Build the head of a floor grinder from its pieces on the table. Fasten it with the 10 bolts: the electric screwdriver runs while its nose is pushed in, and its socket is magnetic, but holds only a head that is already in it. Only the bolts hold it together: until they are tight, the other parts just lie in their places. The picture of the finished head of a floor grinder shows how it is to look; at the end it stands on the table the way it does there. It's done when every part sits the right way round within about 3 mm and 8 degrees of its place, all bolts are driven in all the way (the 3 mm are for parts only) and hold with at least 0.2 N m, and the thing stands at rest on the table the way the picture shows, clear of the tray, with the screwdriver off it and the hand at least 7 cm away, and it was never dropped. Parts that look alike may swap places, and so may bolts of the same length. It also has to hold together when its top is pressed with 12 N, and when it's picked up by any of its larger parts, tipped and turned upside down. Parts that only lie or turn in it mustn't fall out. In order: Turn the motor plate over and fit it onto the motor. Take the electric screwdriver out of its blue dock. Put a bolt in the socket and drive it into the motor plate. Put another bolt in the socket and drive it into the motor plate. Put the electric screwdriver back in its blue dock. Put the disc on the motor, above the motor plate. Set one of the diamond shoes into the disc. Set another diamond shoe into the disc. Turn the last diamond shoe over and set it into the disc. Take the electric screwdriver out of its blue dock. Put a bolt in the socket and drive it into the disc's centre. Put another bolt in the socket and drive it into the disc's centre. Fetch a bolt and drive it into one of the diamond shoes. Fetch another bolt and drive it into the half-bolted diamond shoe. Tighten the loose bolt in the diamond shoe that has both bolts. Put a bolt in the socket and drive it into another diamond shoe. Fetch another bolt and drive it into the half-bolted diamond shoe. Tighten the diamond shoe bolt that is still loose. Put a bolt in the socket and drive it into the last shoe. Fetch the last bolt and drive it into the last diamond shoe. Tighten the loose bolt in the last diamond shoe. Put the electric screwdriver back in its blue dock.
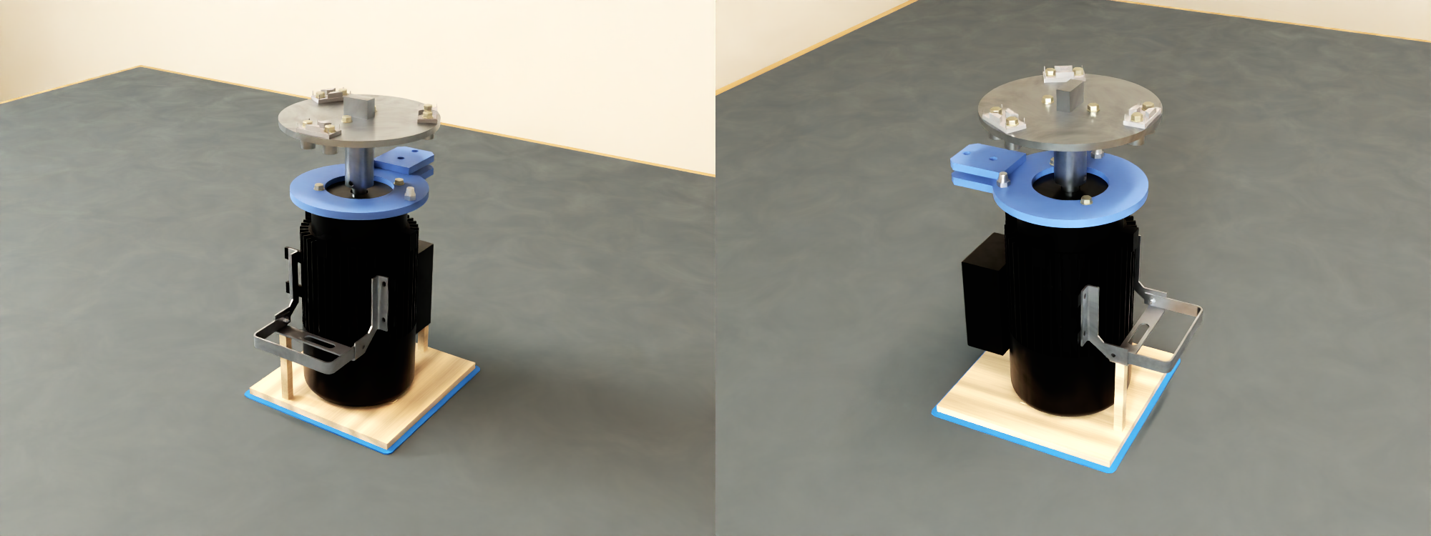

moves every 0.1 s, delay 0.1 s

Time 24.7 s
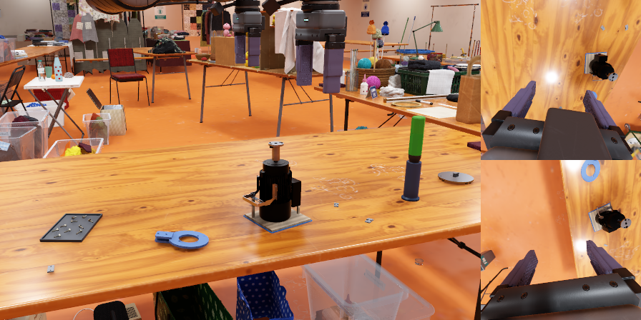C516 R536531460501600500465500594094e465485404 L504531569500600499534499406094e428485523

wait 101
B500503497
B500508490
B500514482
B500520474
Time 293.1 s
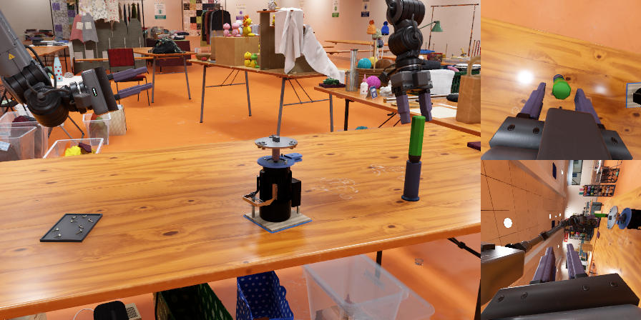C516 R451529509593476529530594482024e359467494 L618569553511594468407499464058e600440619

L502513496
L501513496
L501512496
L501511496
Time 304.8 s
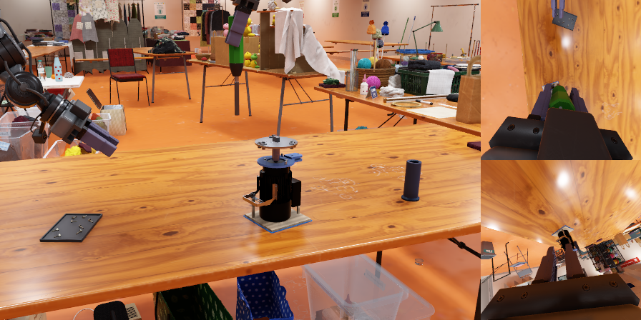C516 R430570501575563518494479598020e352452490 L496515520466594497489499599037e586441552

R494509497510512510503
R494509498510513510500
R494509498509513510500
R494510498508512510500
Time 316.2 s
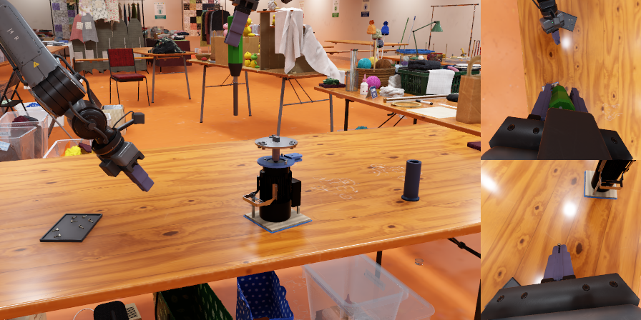C516 R448594508547580537574488434001e369481500 L495515520466594497489499599037e586441553

R533482509513503488500
R533481508513502488500
R533481507513502489500
R532481507513502489500
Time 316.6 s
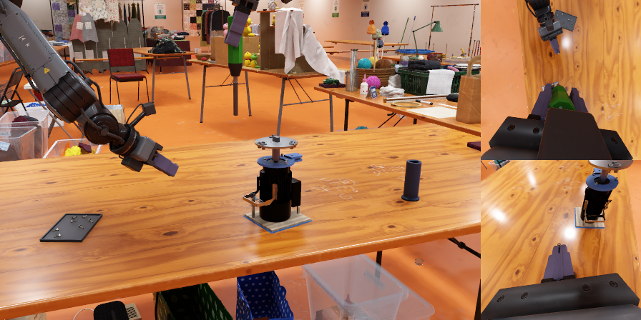C516 R463585512562561550569488428001e375486500 L495515520466594497489499599037e586441553

R532481508514502489500
R532481507514501489500
R532481507513501489500
R532480507513501489500
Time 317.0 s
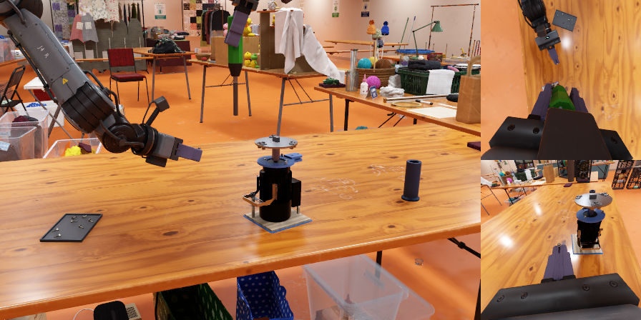C516 R477576515572538558565493425001e385491499 L495515520466594497489499599037e586441553

R532480508512501490500
R532481508510501492500
R528484510506500495500
R523487511503500498500
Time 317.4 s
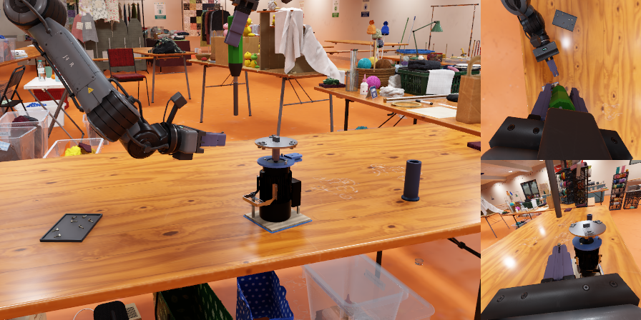C516 R491568519576518562563497423001e397495499 L495515520466594497489499599037e586441553

R516491509
R510495506
R505498503
hold
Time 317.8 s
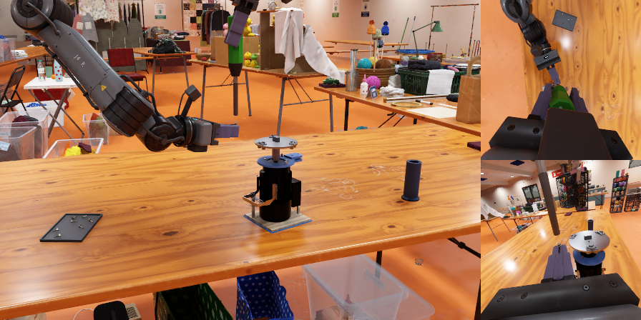C516 R498564523577516562563497423001e399497502 L495515520466594497489499599037e586441553

hold
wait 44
L501501500
L501504501
L501506502
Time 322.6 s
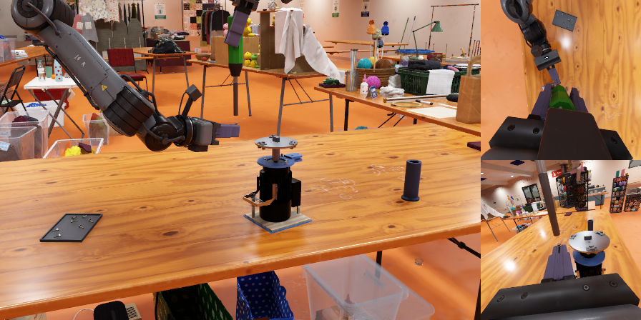C516 R498564523577516562563497423001e399497502 L495516520466594497489499599037e586441553

L501506501
L500505500
R500499500 L500504500
L500503500
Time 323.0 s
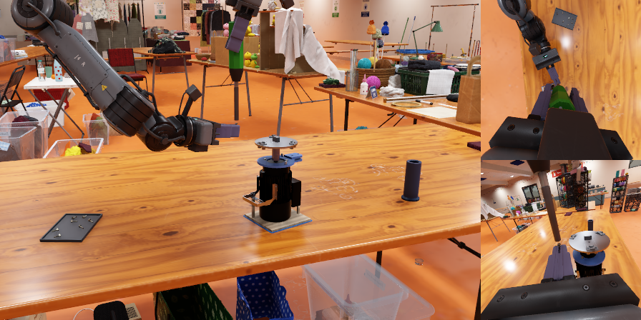C516 R498564523577516562563497423001e399497502 L495519521466594497489499599037e586443554

hold
L501501500
L501502500
L501502500
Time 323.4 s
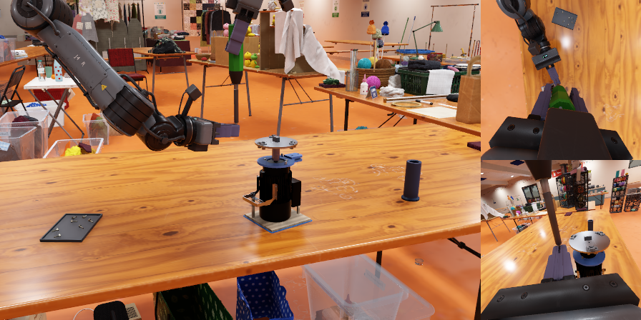C516 R498564523577516562563497423001e399497502 L495520520465594497489499599037e586444554

L501503500
L500504500
L500504500
L500504500
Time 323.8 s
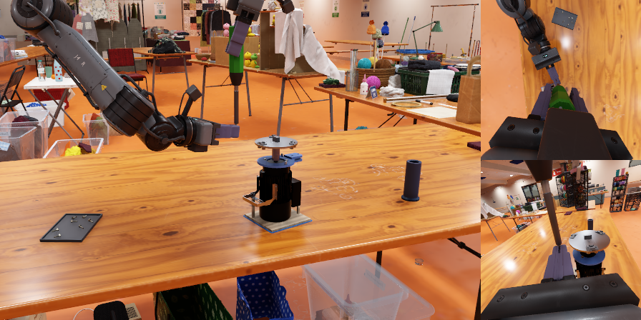C516 R498565523576517562563497423001e399497502 L495521520465594497489499599037e586445554

L500505501
hold
hold
L501501500
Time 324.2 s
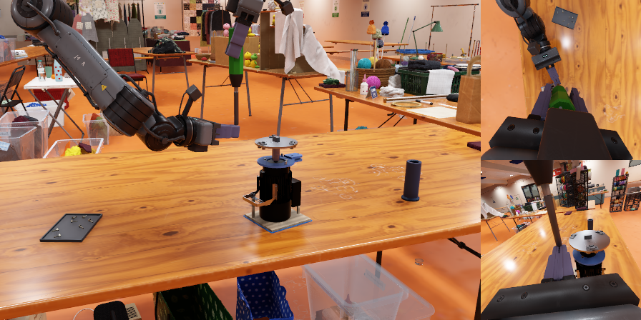C516 R498565523577517562563497423001e399497502 L495522521465594496489500599037e586445554

L500499500
L500498500
L500498500
hold
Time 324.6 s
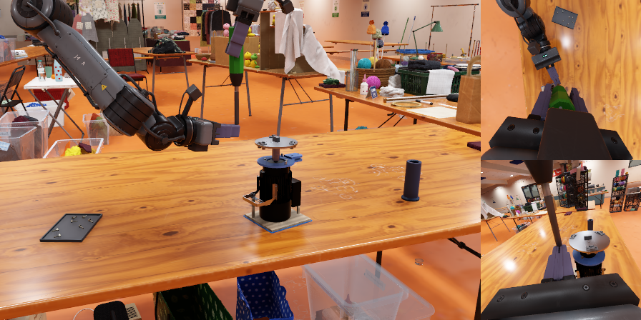C516 R498564523577516562563497423001e399497502 L495521520466594497489499599037e586445554

hold
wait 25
R500500500500500500514
R500500500500500500510
hold
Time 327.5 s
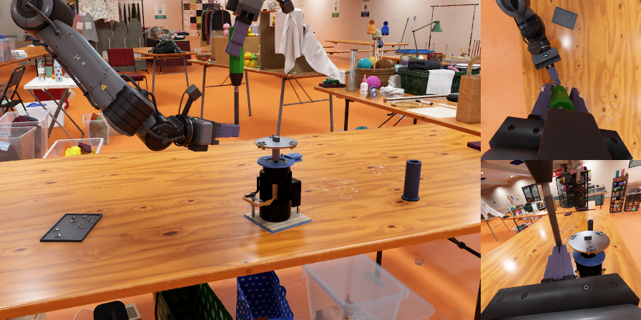C516 R498564523577516562563497423001e399497502 L495521520465594497489499599037e586445554

hold
R498501498
R495502496
R490504493499500500500
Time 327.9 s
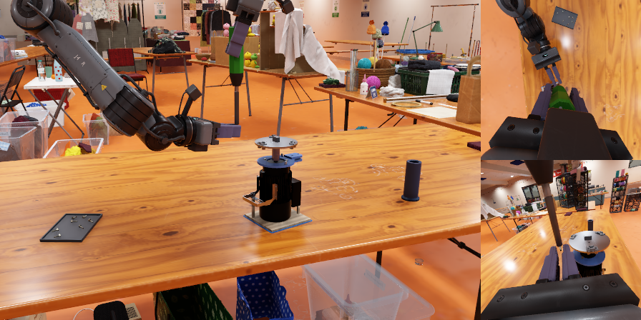C516 R498564522577516562563497423011e399497502 L496521521466594497489499599037e586445554

R482507491498500500500
R477509491495500499500 L502499499
R475511494490499499504 L507499498
R477511497485499499500 L514499496
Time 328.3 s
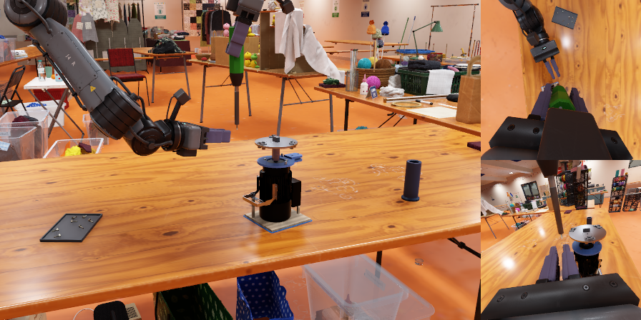C516 R490567519577518561563494423011e396495500 L496521520466594497489499599037e586445554

R480510497483499498500 L524499493
R481510497483499498500 L531500492
R482510496482498499497 L535500490
R481510497482497499500 L531502491
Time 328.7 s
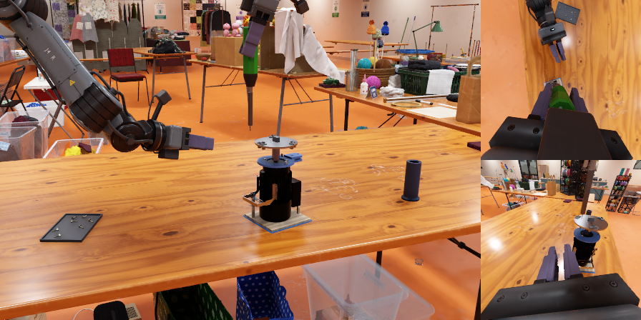C516 R481572517576531557564474428015e386492501 L506521518466594497489499599037e590443560

R481509496483497499500 L522507494
R481509497483497499508 L512511497e502500504
R480509497483496500500 L504511499
R481509496483496500500 L501507500
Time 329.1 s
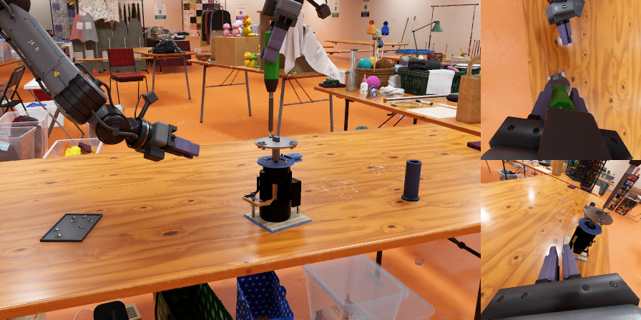C516 R472577515574545550567454441012e376488503 L516524515465594497489499599037e594442566

R481509496483495500500
R481510497483495501500 L501500500
R481510497483494501500
R481509497484494501500 L500499500
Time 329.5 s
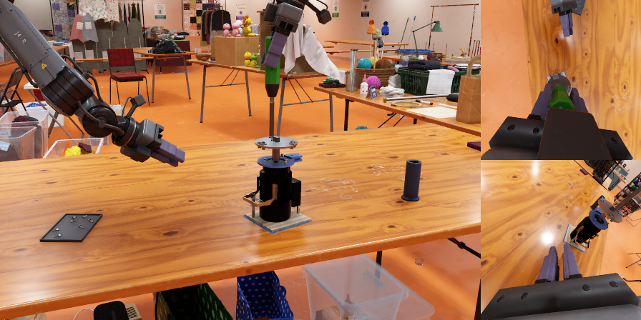C516 R464581513570558541571442460013e369483503 L516527515466594497489499599037e593442566

R480509496484494502500
R480509496484493502500
R480509497484492502500
R480508496484492502500
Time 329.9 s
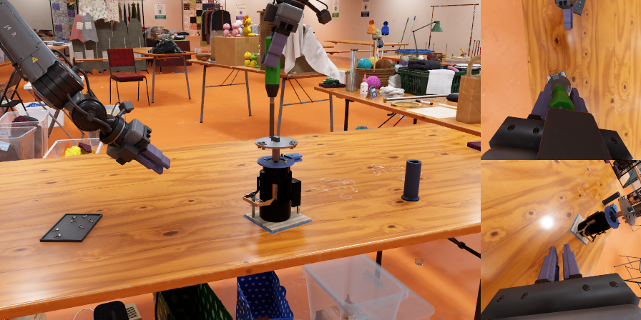C516 R455585512565568533575436483013e364479504 L516527515466594497489499599037e593442566

R480509496485492503500
R481509496485492504500
R481509497485491504500
R480509496486491504500
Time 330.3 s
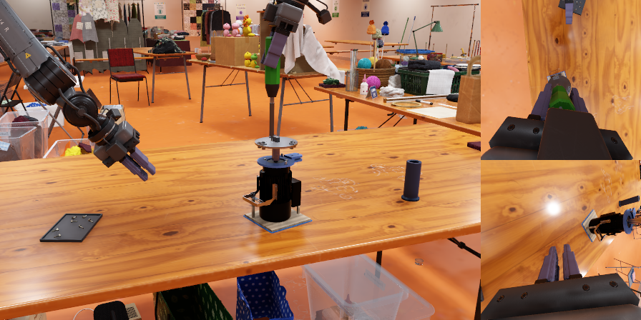C516 R446589510558578523579439509013e360475504 L516527515466594497489499599037e593442566

R480508496486491504500
R480508496486490505500
R480509496486490505500
R480509496487490505500
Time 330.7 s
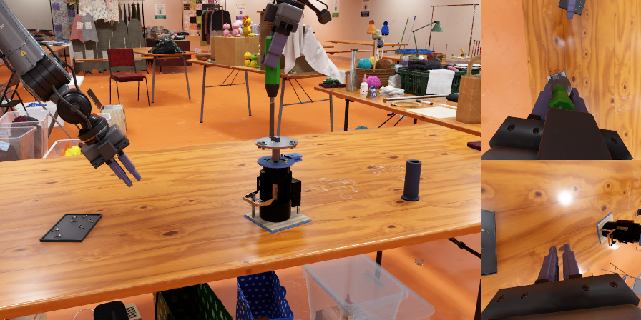C516 R437592508550586513579449533013e357472504 L516527515466594497489499599037e593442566

R480508497487489506500
R481508496487489506500
R480508496488489507500
R479508496488489507504
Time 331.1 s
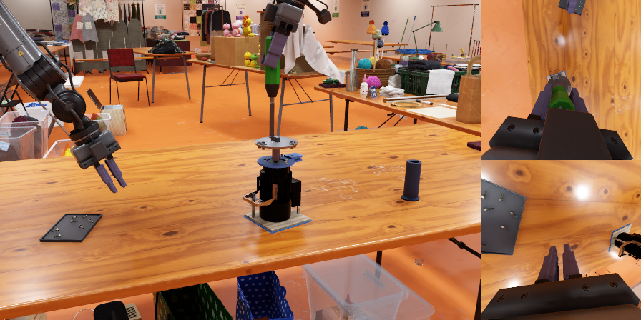C516 R428596506541591503575464555013e355470505 L516527515466594497489499599037e593442566

R480507496488489507500
R480508497489489508500
R480508496489489509500
R480511496490490508497
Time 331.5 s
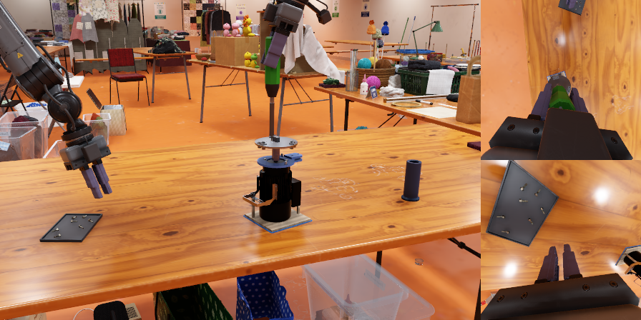C516 R419599504531595492567484573017e354470506 L516527515466594497489499599037e593442566

R477518497492491507500
R480523497494493505493
R487527498e512515506
R493525499
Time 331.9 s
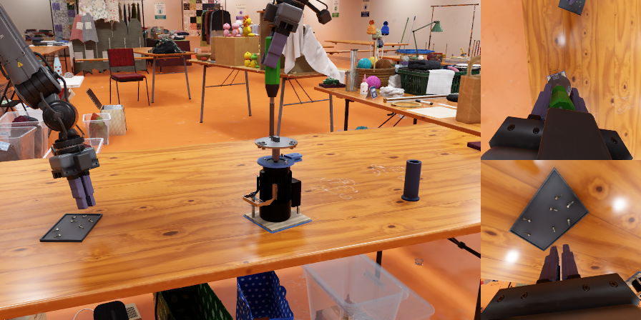C516 R410607502522596484557500582010e356473508 L516527515466594497489499599037e593442566

R497518499
R499510500
hold
R500500499500500501503
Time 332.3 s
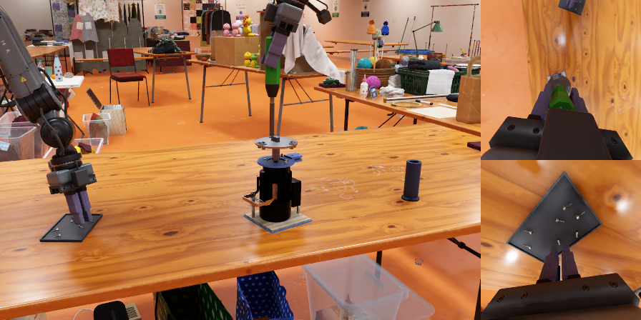C516 R408615502522596484557501582010e361479511 L516527515466594497489499599037e593442566

hold
hold
hold
R500500500500500500496
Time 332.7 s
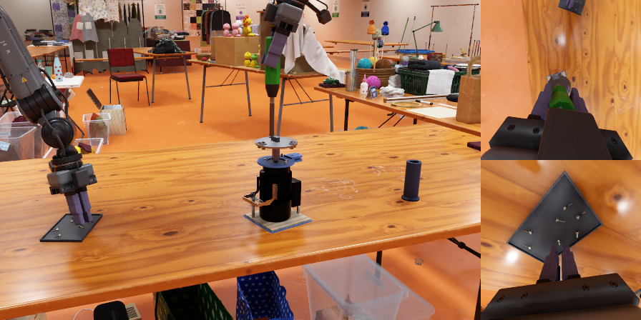C516 R408615502522596484556501583013e361479510 L516527515466594497489499599037e593442566

hold
hold
R500500500500500500505
R500500500500500500514
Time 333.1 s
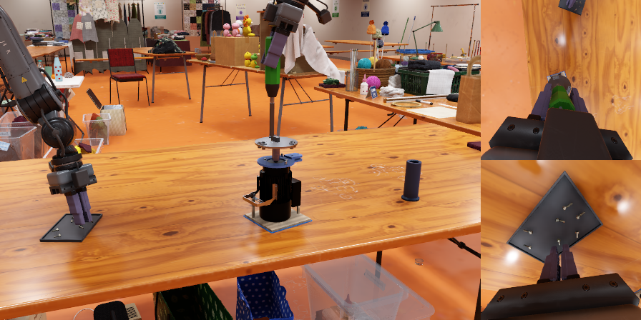C516 R408615502522596484556501583008e361479510 L516527515466594497489499599037e593442566

hold
hold
hold
R500500500500500500486
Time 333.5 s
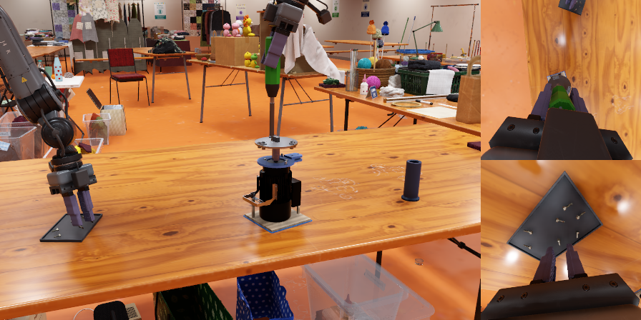C516 R408615502522596484556501583023e361479510 L516527515466594497489499599037e593442566

hold
hold
hold
hold
hold
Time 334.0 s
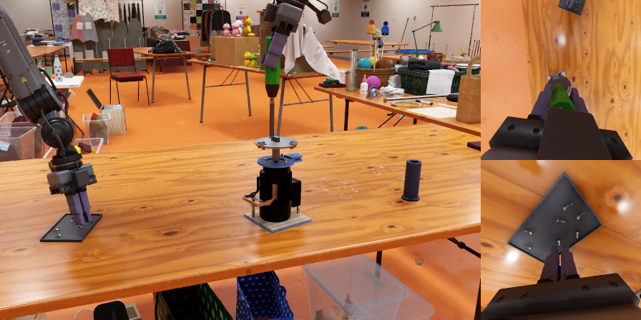C516 R408615502522596484556501583008e361479511 L516527515466594497489499599037e593442566

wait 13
L500500500
hold
L500501500
hold
L501500500
